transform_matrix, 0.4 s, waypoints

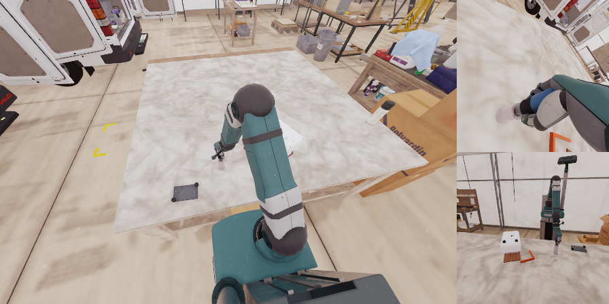R 550 115 141, -7 -11 -99, 94 32 -11, 27, tips 14 27 124, 24 70 125, 6 67 125. Base. Camera 13 161 903, 59 -10 -80, -17 -99 0
matrix: -0.333 0.940 -0.074 0.550 0.940 0.324 -0.109 0.115 -0.078 -0.105 -0.991 0.141; gripper: 0.027; thumb: 0.014 0.027 0.124; index: 0.024 0.070 0.125; middle: 0.006 0.067 0.125
base: 0.000 0.000 0.000

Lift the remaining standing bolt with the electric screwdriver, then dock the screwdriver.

matrix: -0.333 0.940 -0.073 0.550 0.940 0.324 -0.108 0.115 -0.078 -0.105 -0.991 0.143; gripper: 0.041; thumb: 0.014 0.018 0.124; index: 0.024 0.079 0.125; middle: 0.006 0.075 0.125
